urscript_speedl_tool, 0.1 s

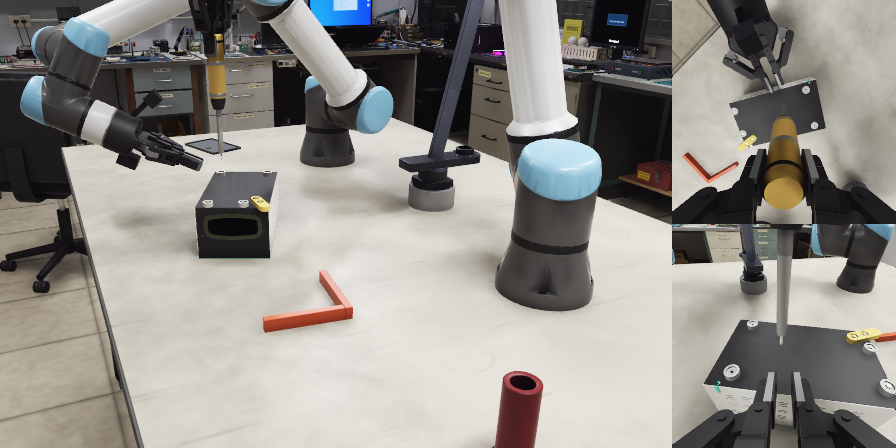R -273 325 1155, 90 42 10, 13 -4 -99, 13. L -214 112 1165, 0 100 0, 25 0 97, 30. Camera 471, 0 36 93, 100 -1 0

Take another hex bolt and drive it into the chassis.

speedl(in_tool([-0.022, -0.192, -0.062, 0.17, -0.32, -0.54]), a=5) # right
rq_move(230) # right
speedl(in_tool([0.089, 0.124, 0.031, 0.00, 0.00, 0.00]), a=5) # left
rq_move(254) # left
